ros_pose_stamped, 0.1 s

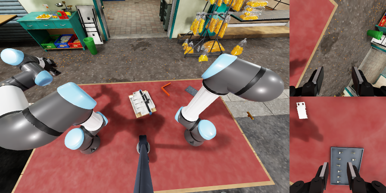R 473 -643 113, 5 6 -100, -66 75 1, 33. L 536 628 362, 62 12 -77, 65 47 60, 50. Camera -89 -5 852, 56 -4 -83, -6 -100 0
right_pose: {position: {x: 0.4735, y: -0.6431, z: 0.1131}, orientation: {x: -0.353, y: 0.935, z: 0.017, w: 0.035}}
right_gripper: {position: 0.0327}
left_pose: {position: {x: 0.5360, y: 0.6281, z: 0.3621}, orientation: {x: 0.465, y: 0.819, z: 0.220, w: 0.254}}
left_gripper: {position: 0.0498}

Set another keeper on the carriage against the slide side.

right_pose: {position: {x: 0.4670, y: -0.6968, z: 0.1153}, orientation: {x: -0.365, y: 0.930, z: 0.015, w: 0.036}}
left_pose: {position: {x: 0.4980, y: 0.6576, z: 0.3448}, orientation: {x: 0.428, y: 0.861, z: 0.189, w: 0.199}}
